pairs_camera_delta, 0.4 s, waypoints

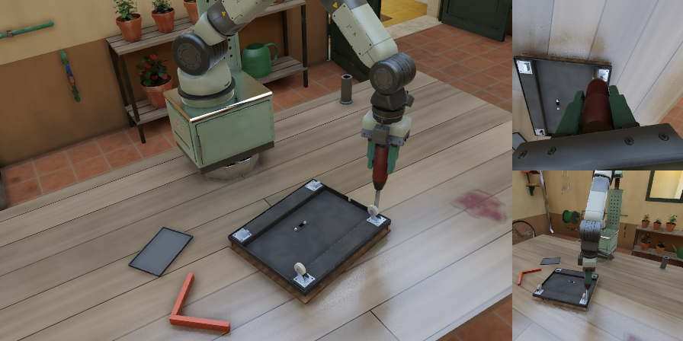R 291 -14 1139, 4 84 55, 86 26 -45, 35. Camera 869, -9 -81 -58

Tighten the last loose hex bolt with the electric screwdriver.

position x=+0 y=+4 z=+3 rotation rx=+0.4 ry=+0.4 rz=-0.4 grip=-35
